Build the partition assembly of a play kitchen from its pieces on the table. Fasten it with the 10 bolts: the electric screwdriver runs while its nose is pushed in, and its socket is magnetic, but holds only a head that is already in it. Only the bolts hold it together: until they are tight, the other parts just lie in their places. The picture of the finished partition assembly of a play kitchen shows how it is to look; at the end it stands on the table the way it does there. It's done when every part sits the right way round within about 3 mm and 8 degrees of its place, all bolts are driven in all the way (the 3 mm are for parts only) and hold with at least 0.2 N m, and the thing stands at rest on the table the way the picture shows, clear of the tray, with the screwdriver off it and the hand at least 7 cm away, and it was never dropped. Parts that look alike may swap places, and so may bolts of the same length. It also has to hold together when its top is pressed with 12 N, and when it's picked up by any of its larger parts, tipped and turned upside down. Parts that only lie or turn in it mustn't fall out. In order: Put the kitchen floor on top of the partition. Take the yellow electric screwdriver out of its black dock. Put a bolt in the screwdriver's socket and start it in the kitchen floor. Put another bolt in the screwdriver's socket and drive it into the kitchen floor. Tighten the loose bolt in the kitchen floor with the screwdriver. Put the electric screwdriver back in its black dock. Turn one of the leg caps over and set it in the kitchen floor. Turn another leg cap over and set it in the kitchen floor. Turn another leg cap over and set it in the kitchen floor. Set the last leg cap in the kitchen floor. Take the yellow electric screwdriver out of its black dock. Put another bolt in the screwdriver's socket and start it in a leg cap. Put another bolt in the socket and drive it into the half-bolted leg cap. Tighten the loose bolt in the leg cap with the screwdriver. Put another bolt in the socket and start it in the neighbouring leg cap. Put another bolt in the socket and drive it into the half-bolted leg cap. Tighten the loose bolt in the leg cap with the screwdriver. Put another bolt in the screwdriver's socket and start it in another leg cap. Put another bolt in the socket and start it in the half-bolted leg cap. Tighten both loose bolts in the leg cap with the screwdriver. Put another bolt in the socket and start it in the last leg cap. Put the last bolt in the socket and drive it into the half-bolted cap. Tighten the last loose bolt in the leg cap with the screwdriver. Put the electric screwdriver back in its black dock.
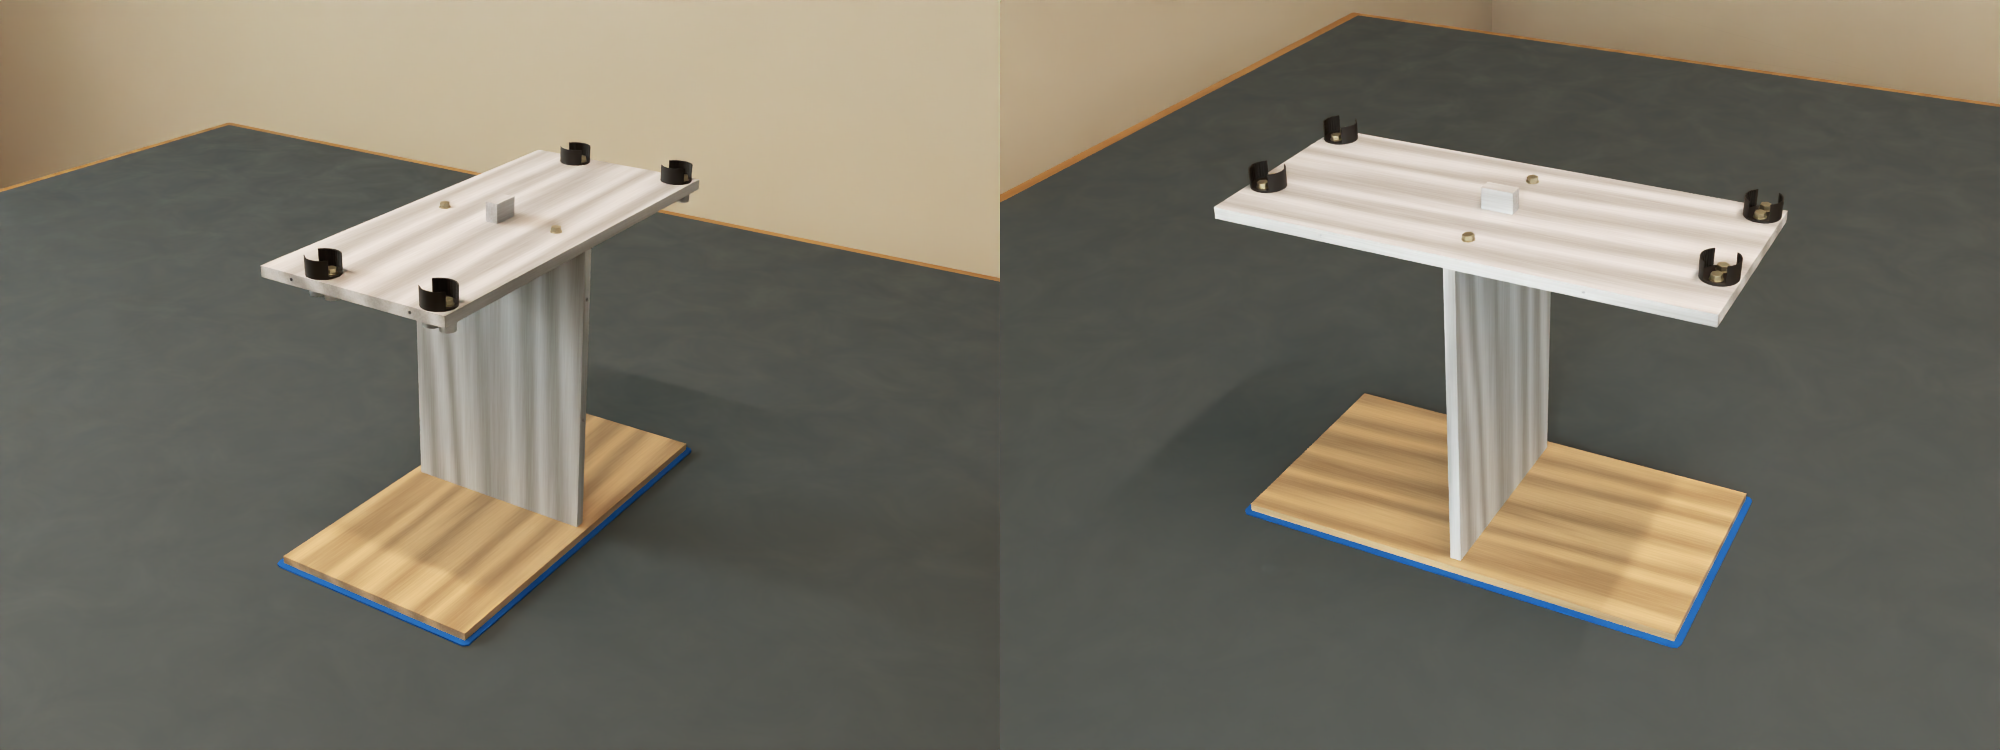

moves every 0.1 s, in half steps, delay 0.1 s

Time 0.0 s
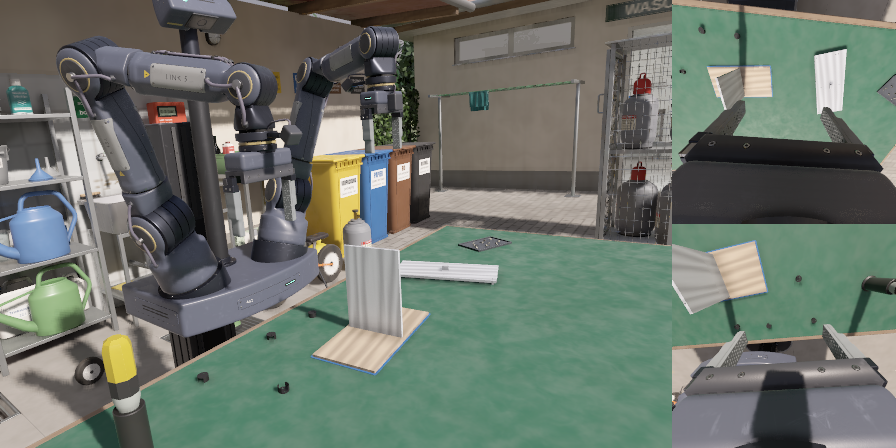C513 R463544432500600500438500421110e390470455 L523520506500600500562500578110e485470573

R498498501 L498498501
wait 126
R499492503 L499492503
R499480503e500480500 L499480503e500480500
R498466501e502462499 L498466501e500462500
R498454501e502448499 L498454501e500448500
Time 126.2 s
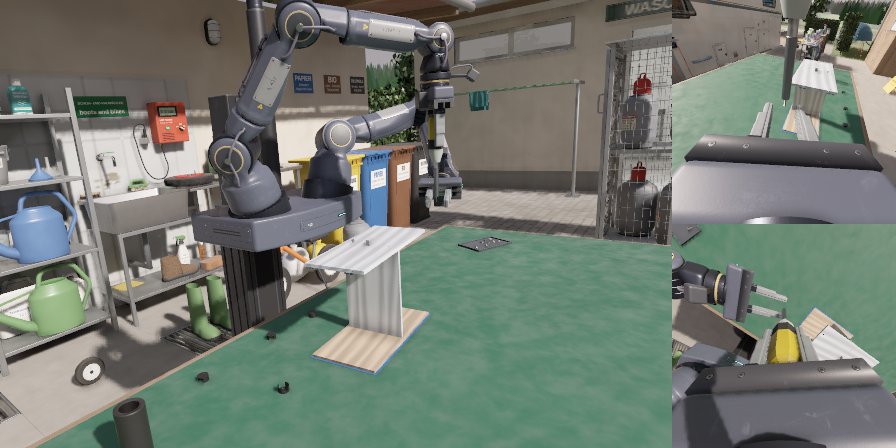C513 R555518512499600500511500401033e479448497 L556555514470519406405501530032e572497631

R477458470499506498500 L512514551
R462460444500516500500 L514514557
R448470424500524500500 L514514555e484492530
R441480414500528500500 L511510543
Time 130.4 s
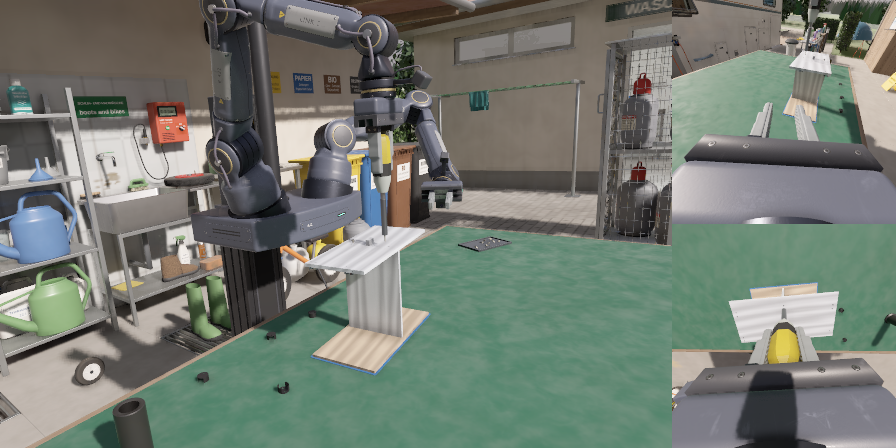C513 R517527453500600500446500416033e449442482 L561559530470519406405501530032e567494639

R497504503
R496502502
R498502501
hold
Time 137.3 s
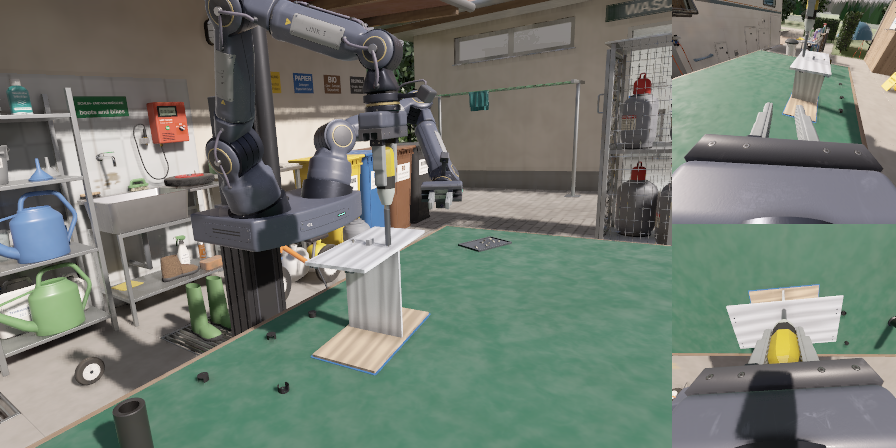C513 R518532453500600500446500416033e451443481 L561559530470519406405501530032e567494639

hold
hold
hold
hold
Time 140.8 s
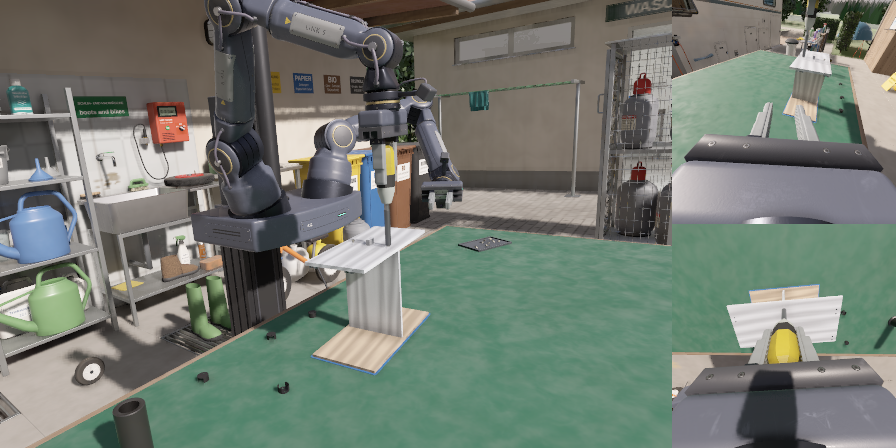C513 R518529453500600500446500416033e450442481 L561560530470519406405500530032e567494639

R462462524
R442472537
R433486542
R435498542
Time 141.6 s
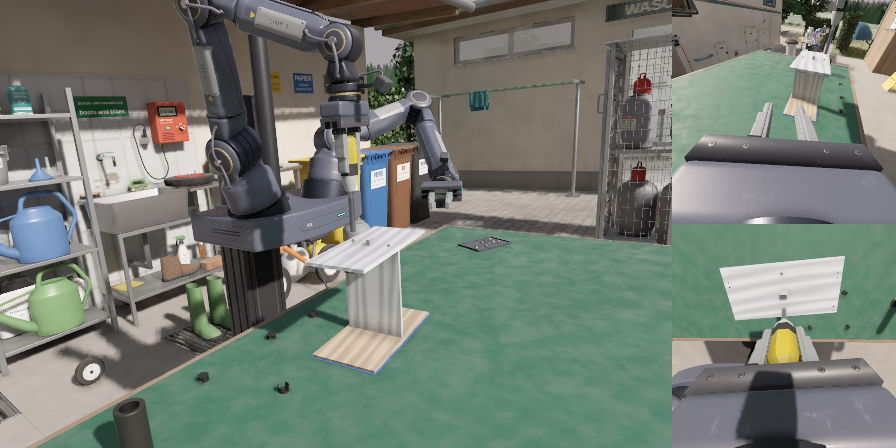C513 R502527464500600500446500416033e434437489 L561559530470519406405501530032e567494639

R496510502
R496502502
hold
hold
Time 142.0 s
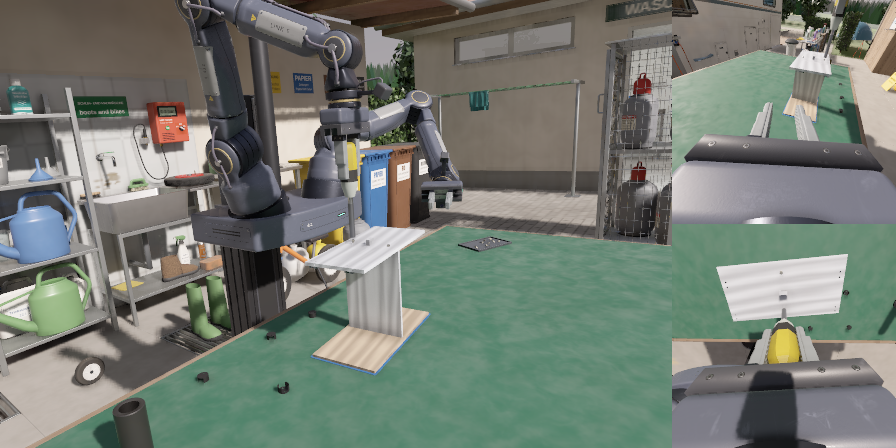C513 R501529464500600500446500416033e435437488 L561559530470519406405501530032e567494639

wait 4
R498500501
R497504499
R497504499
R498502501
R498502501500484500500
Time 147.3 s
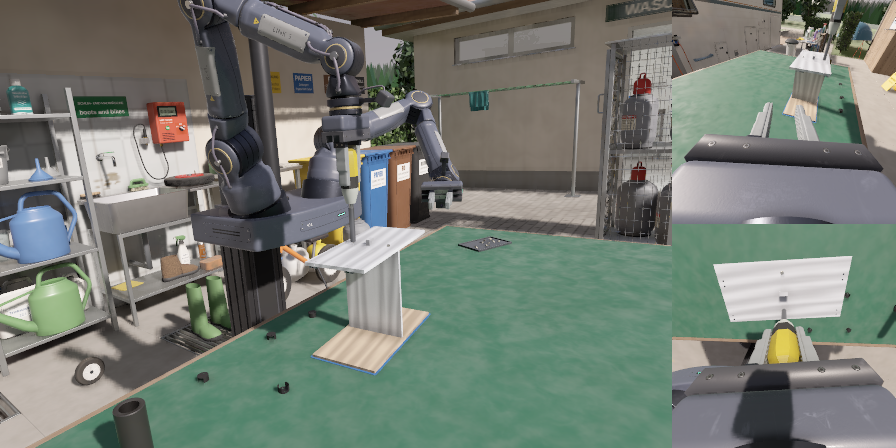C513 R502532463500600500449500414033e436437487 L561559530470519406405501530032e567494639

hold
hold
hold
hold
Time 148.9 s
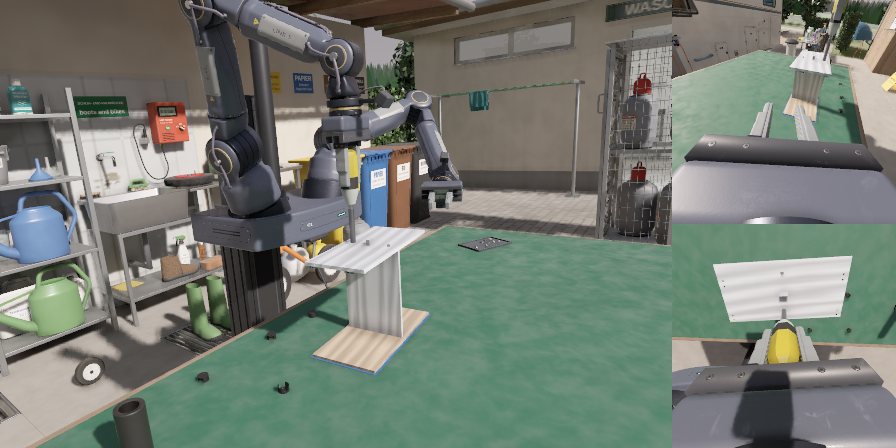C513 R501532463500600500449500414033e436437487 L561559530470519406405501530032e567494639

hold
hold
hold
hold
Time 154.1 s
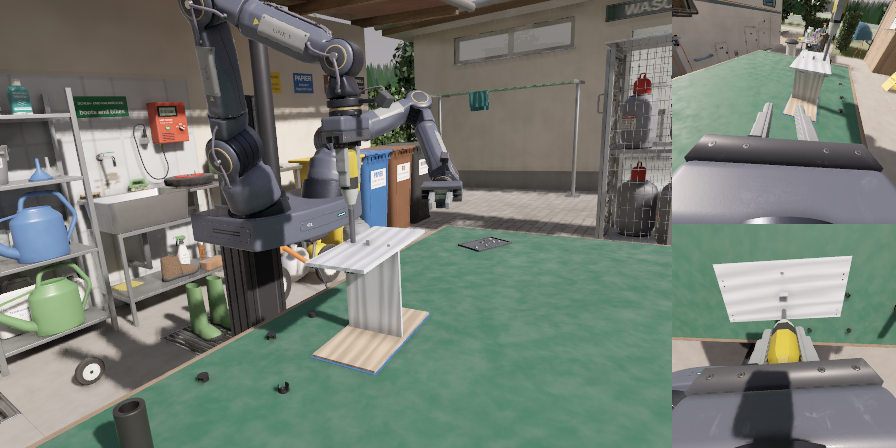C513 R502532463500600500449500414033e436437487 L561559530470519406405501530032e567494639

hold
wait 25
R496498500 L489498494501500497500
R496484500 L472498483
R492468497 L450492473504502494500
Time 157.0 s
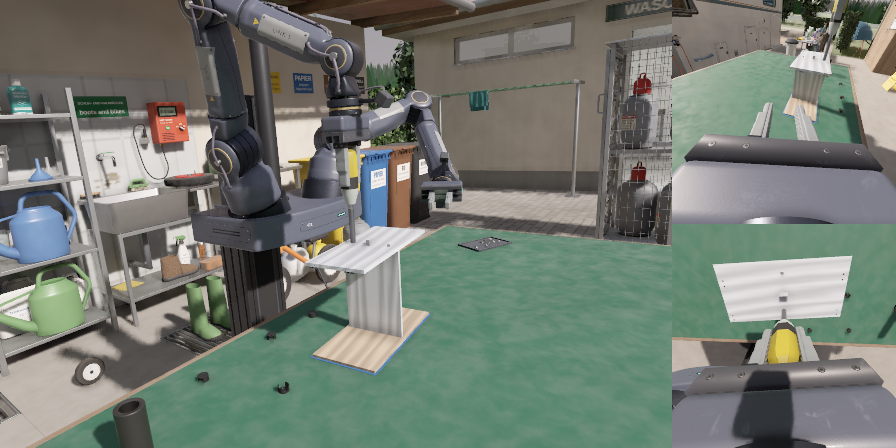C513 R501532463500600500449500414033e435437488 L559559529471520407405501530032e567495639

R488450492 L430480461509502485500
R475446476 L419470455514504475500
R456458449 L412464454520508468500
R436476427 L413462455524512462500
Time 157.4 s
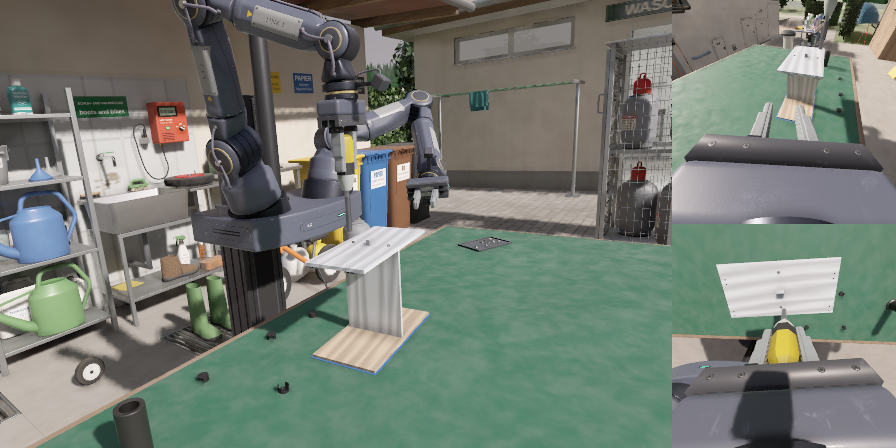C513 R498523460500600500449500414033e430436490 L545555520471530409406511533032e568492636

R428488417 L414462457525514460500
R425498416 L414466459525514462500
R427504415 L413468455527516461500
R428510417 L416472452528518463500
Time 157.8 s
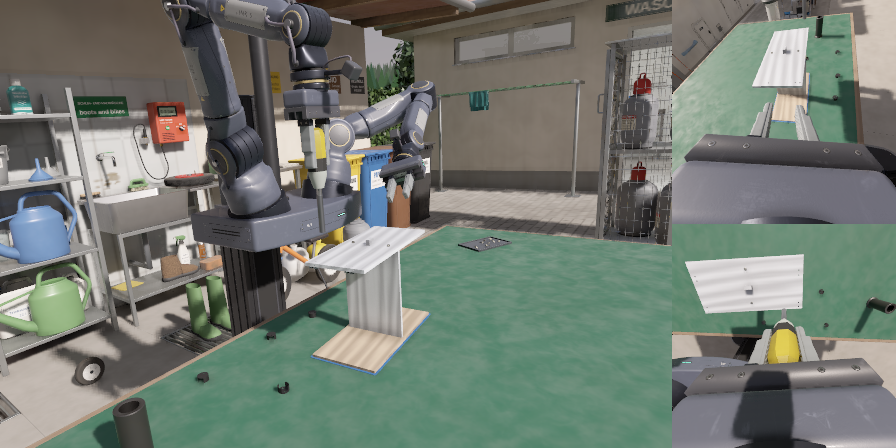C513 R483521442500600500449500414033e426437489 L527547511474554420416528546032e570480619

R425514416 L414476453528522463500e442376357
R425518416 L413480455527524465500
R428520419 L407488456528526467500
R432520422 L405498457528526467500
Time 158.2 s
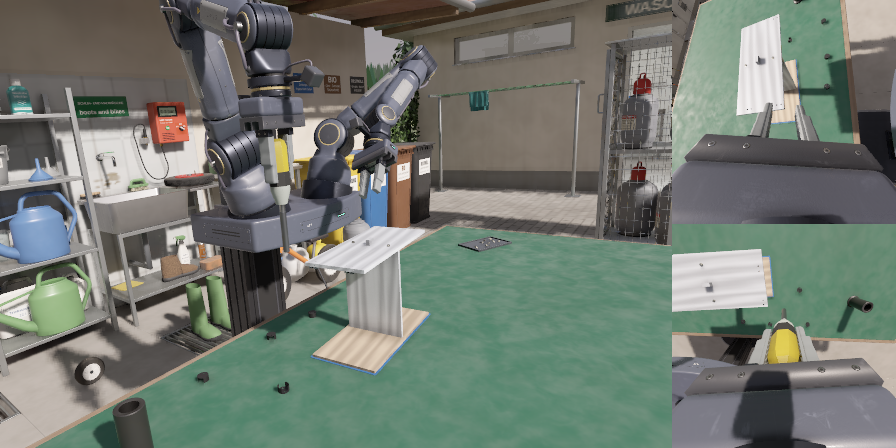C513 R468525424500600500449500414033e428439485 L509543500480575437434537565032e558459590

R429522421 L404514459531528470500
R426522418 L410532463532530472500
R424522419 L420550468533532474500
R429522421 L433566473531532475500
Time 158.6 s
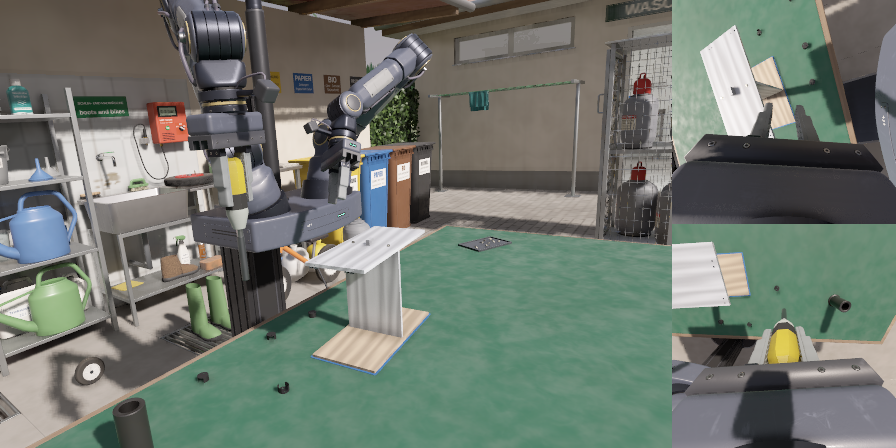C513 R453530407500600500449500414033e430444475 L489548491487590459457532584032e548464561

R429526421497500499500 L444582479530532477500
R432530422 L458592487529530482500
R430534423 L469600493530530484500
R433538426 L477604496527528487500
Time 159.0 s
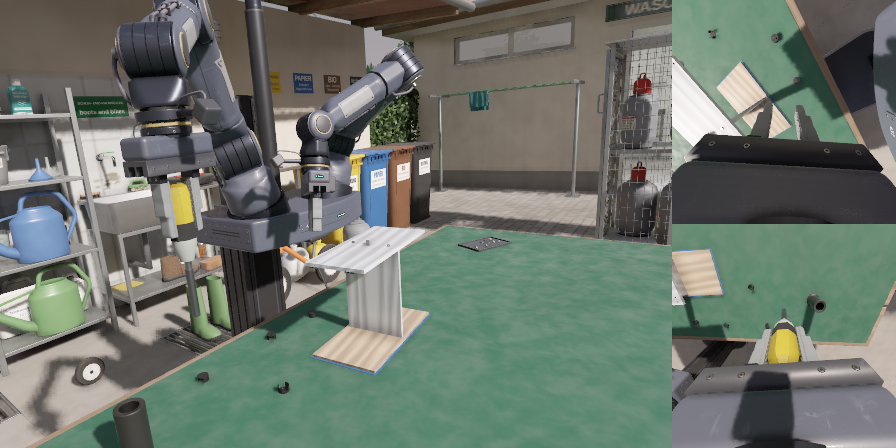C513 R438537389501600500449500414033e430455462 L479566487495598483482516597032e537478538

R433540430 L483604496520522492500
R441542440 L488606498515516494500
R457542457 L493602499509510496500
R477538475 L496590500506506498500
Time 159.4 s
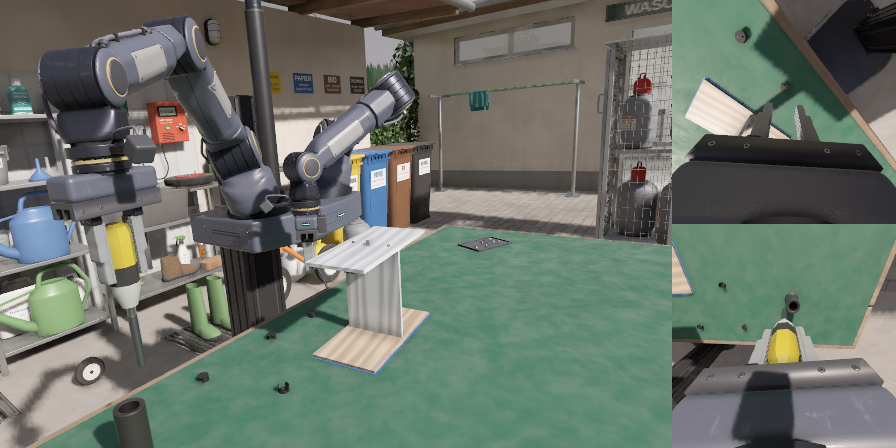C513 R425547375501600500449500414033e427469451 L475589486500600499498501600032e530494527

R493532492 L498570501
R500522500 L499552503500502500500
R502508504 L499534503
L499518503
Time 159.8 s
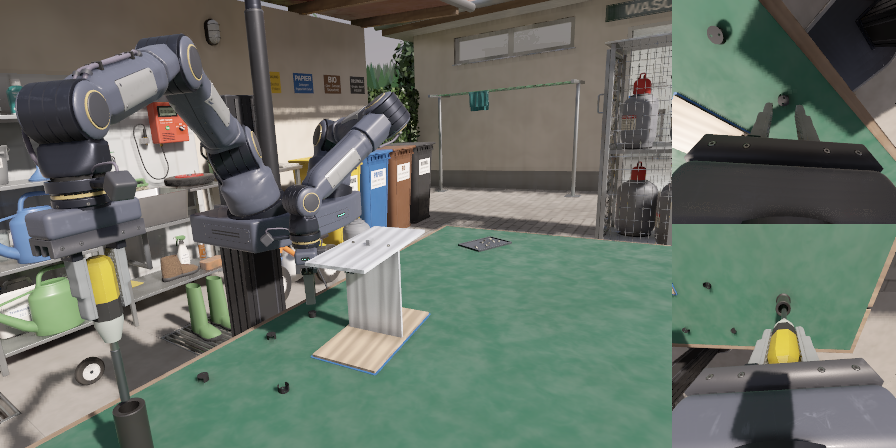C513 R423554372501600499449500414033e427473448 L475603485500600501500499600032e528502524

R500496504
hold
hold
hold
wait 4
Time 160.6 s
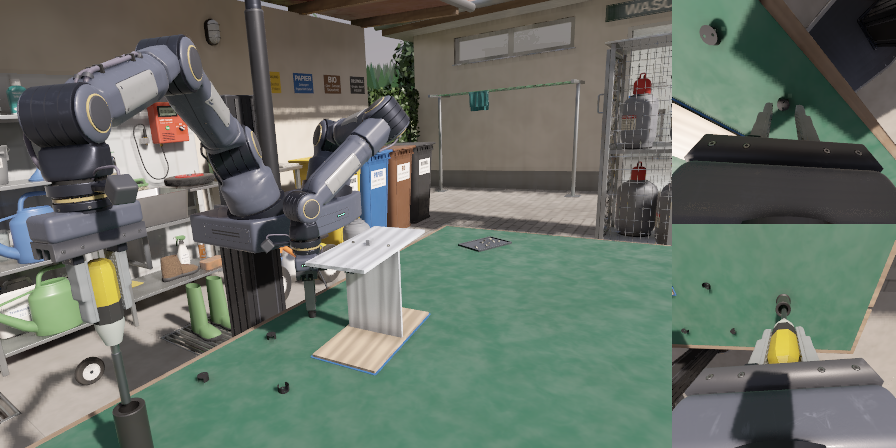C513 R423554372501600499449500414033e427473448 L475604485500600501500499600032e527502524

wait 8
R500498504
R500502506
R501510508
R502522506
R502536504
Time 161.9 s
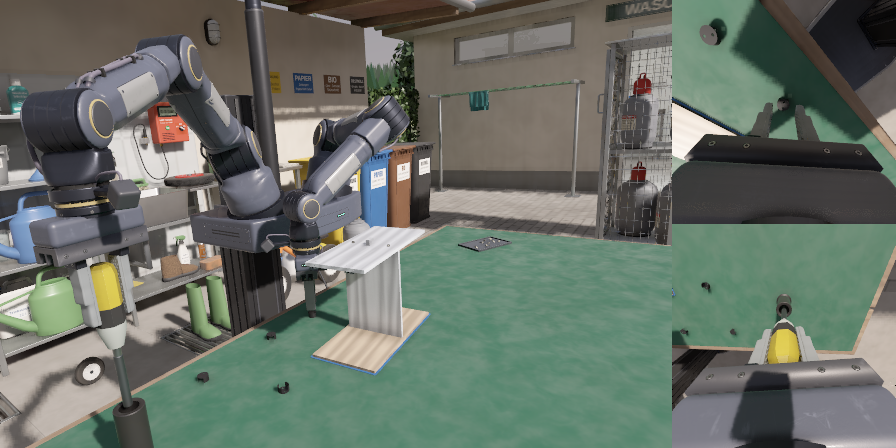C513 R423557373501600499449500414033e427473448 L475604485500600501500499600032e527502524

R499546503
R499550503
R502554504
R502552504
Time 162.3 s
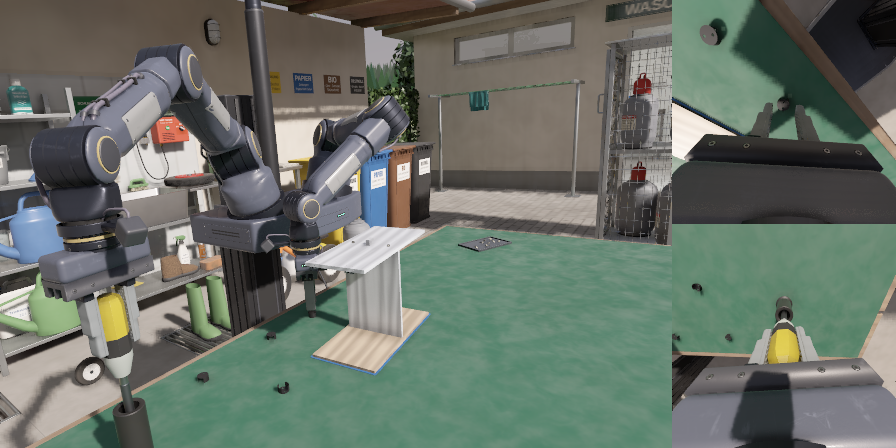C513 R424568373501600499449500414033e427478446 L475604485500600501500499600032e527502524

R500546504
R499536503
R501526502
R500518500
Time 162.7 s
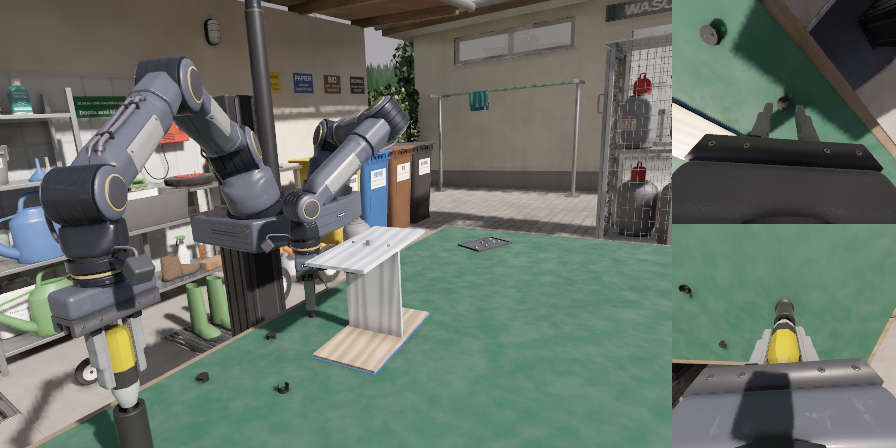C513 R424577373501600499449500414033e427483444 L475604485500600501500499600032e527502524

R499512503
R499504503
R501500502
hold
hold
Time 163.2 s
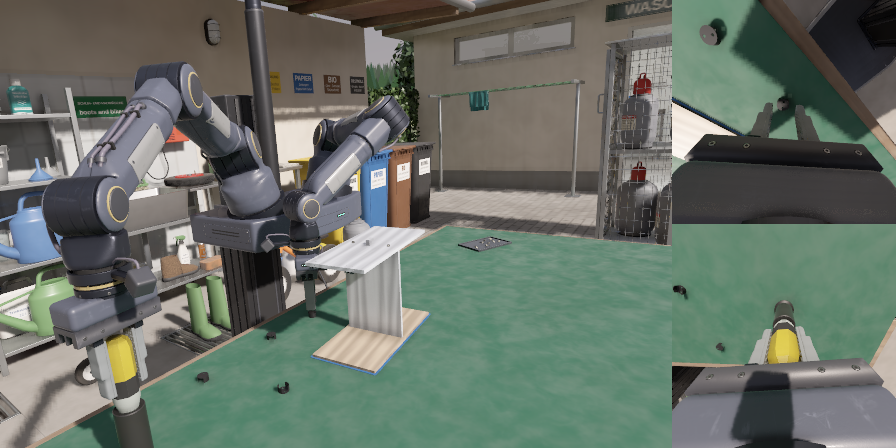C513 R424579373501600500449500414033e427484443 L475604485500600501500499600032e527502524

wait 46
L501500502
L501508502500504500500
L501516502498508501500
L501518502498508501500
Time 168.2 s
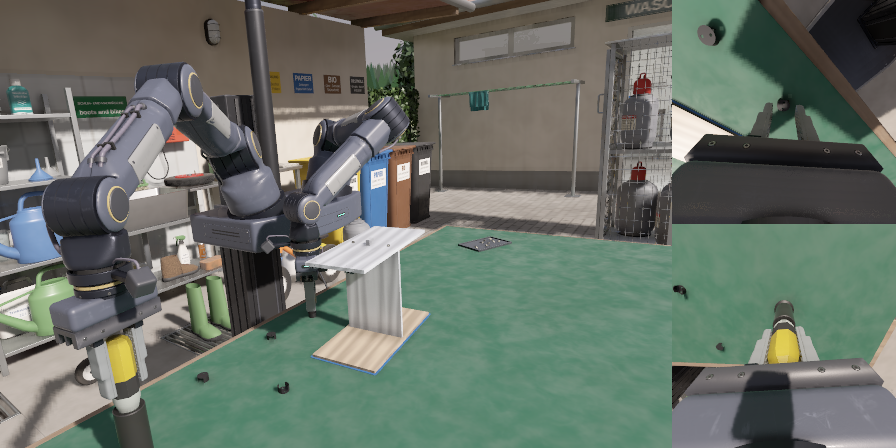C513 R424579373501600500449500414033e427484443 L475606485500600500503500600032e527504524

L501514502
L501512502
L499508503
hold
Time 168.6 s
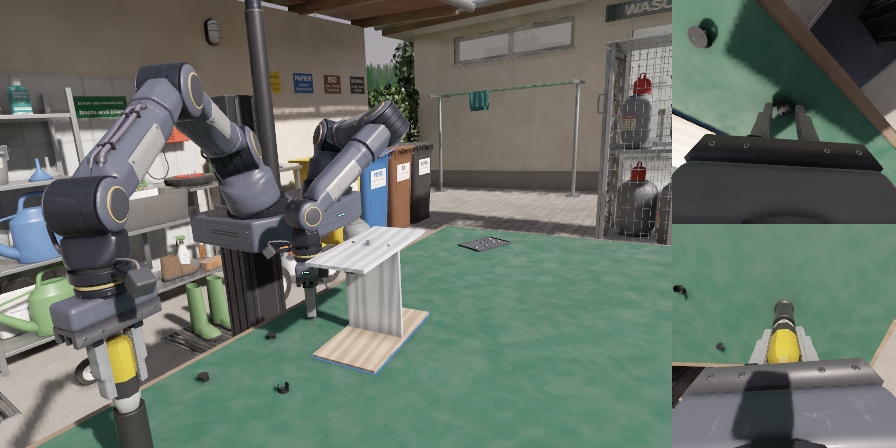C513 R424579373501600500449500414033e427484443 L475609485500600500504500600032e527505524

hold
L501498502500500500468
hold
hold
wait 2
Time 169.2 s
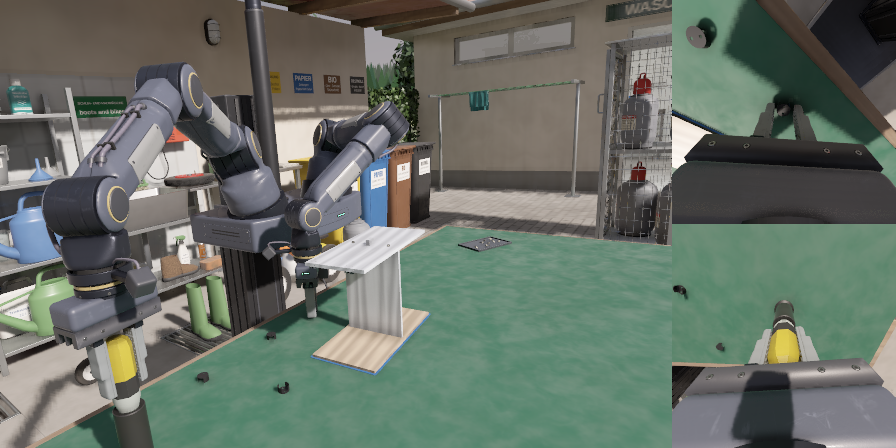C513 R424579373501600500449500414033e427484443 L475609485500600500504500600019e527506524

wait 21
R501502502499500498523
hold
hold
hold
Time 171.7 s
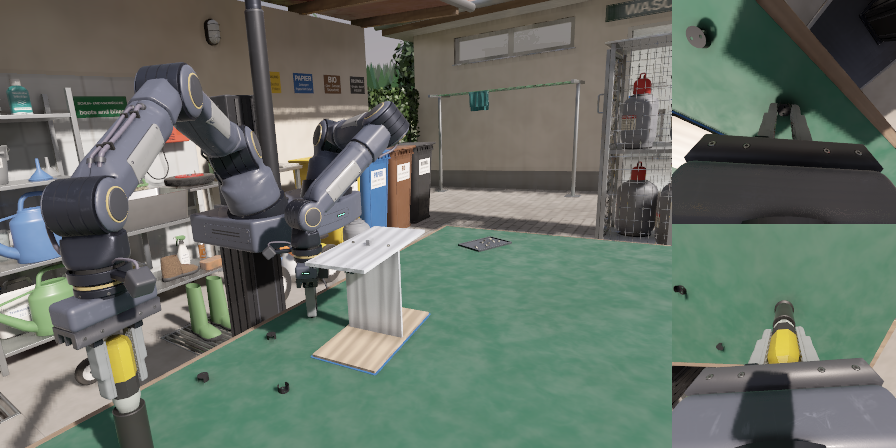C513 R424579373501600500449500414041e427485443 L475609485500600500504500600019e527506524

hold
hold
R500490504 L499496503
R499478503 L499488503
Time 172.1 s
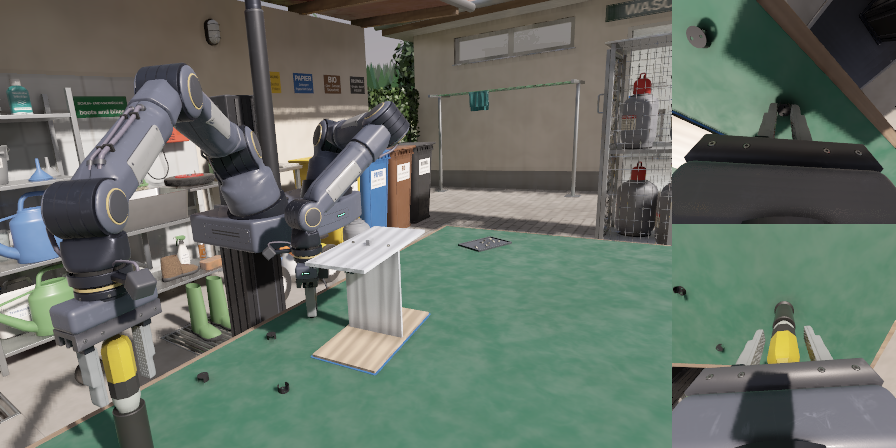C513 R424579373501600500449500414056e427484443 L475609485500600500504500600019e527505524

R501458502 L499476503
R499436503 L499460503
R499422503 L499446503498500501500
R498422505 L499434503496502502500
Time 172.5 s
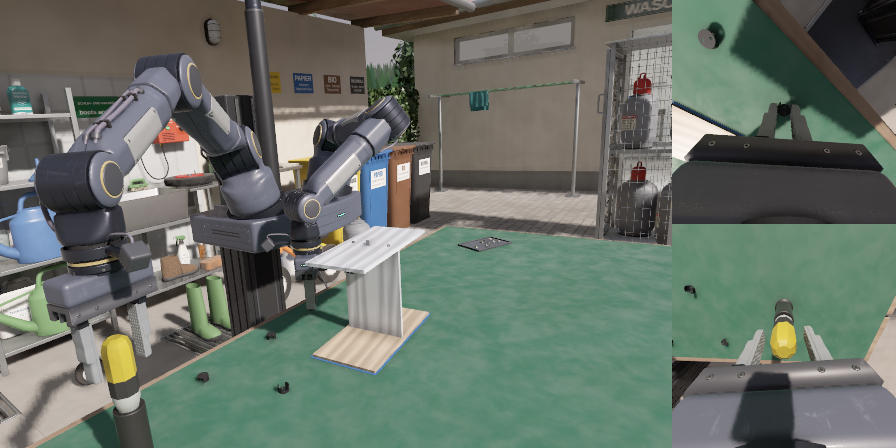C513 R424568372501600499449500414056e427478446 L475601485500600499504501600019e528500525

R505432513 L502426504493504505500
R519448527504500498500 L503420501490504508500
R536456546507500495500 L505418502487506510500
R554460569511500491500 L506416504483508511500
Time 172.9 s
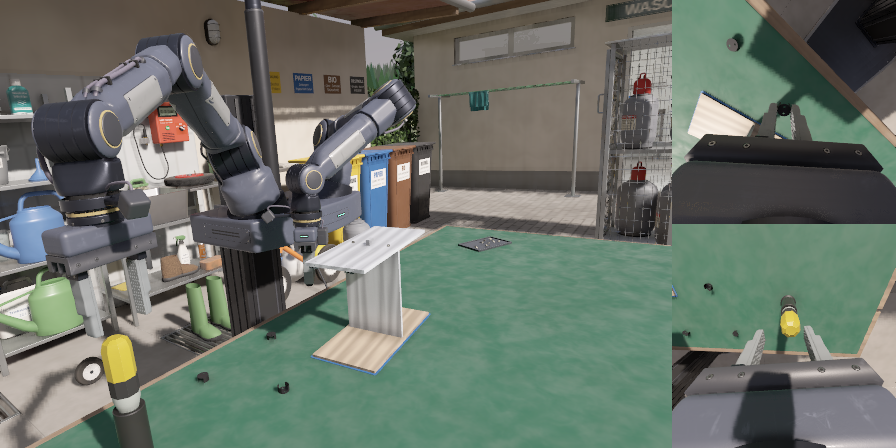C513 R427556377503600502449503414056e427470450 L475585485495600493508508599019e534490531

R564462584516502487500 L509416505478510515500
R572468592524502484500 L510414504474512517500
R573474595528502480500 L513416506473512518500
R576476597531502476500 L516416507472512516500
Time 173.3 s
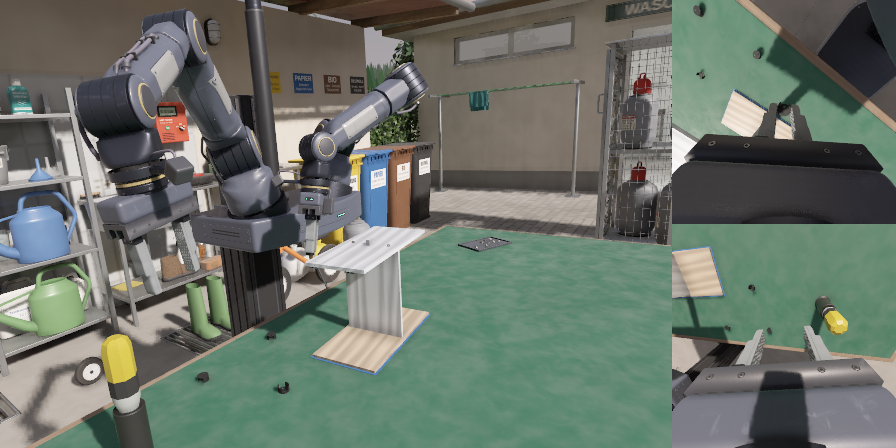C513 R442550395514598517449522417056e428460457 L478567486482595476514527595019e546480543

R573476594530502479500 L519422510472512516500
R573476595530502479500 L522422511472512516500
R571476594530502479500 L527424513472512516500
R568476593532504478500 L530424516469512515500e557500587
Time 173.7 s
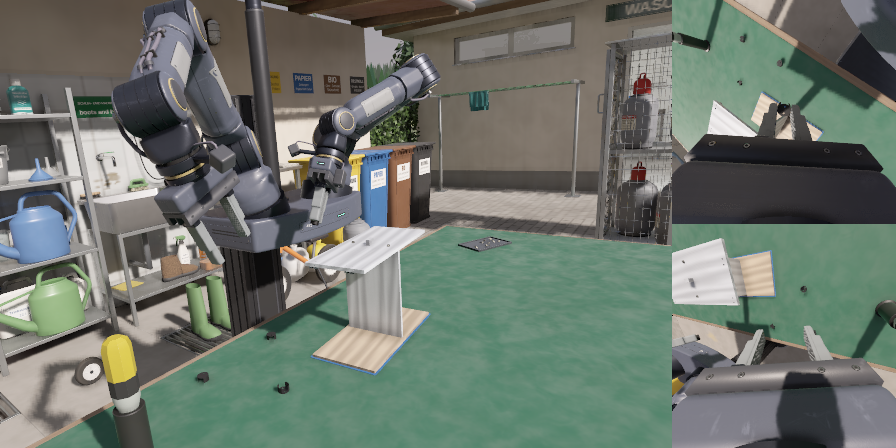C513 R457545415528589536453546425056e427456461 L482551488469586459517547587019e557475560

R571476596532502478500 L535426518467510515500
R574478597530502479500 L541432522467510515500
R578478596530502477500 L547438524467510515500
R575476595530502479500 L551442529467510514500
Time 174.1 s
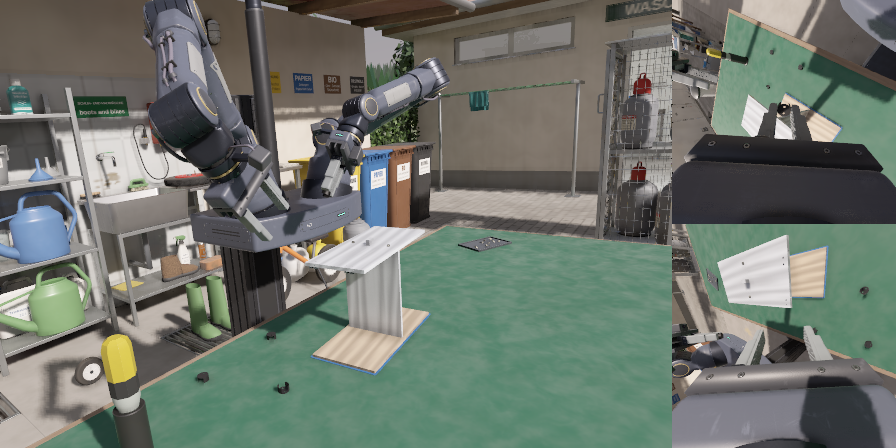C513 R472541434542573554461568438056e427453464 L491536492457570443517568571019e568478581

R574476593530502479471 L555450529467510514500
R572476592530502479500 L558458531465510514500
R571478594530502479500 L561464533463508515500
R571478596530502479500 L564470536462506513500
